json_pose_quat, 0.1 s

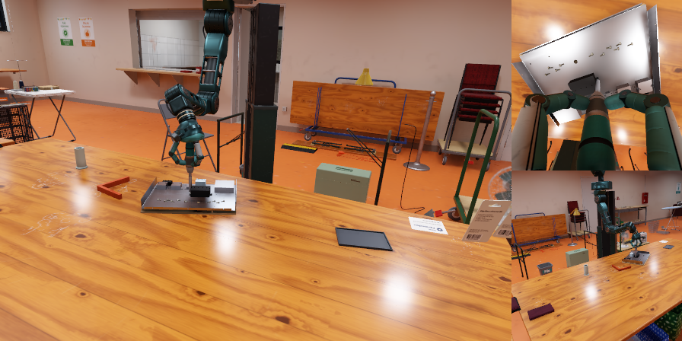R 209 408 126, -1 0 -100, 54 -84 0, 24, tips 0 -20 136, 18 11 136, -17 10 136. Base. Camera 199 1485 494, -19 -92 -34, -98 19 5
{"arm": {"position": [0.209, 0.408, 0.126], "rotation": [0.002, -0.959, -0.283, 0.003], "gripper": 0.024, "thumb": [0.000, -0.020, 0.136], "index": [0.018, 0.011, 0.136], "middle": [-0.017, 0.010, 0.136]}, "base": [0.000, 0.000, 0.000]}

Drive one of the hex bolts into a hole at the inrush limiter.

{"arm": {"rotation": [0.003, -0.959, -0.284, 0.005], "gripper": 0.009, "thumb": [0.000, -0.010, 0.130], "index": [-0.005, 0.004, 0.119], "middle": [0.005, -0.001, 0.118]}}
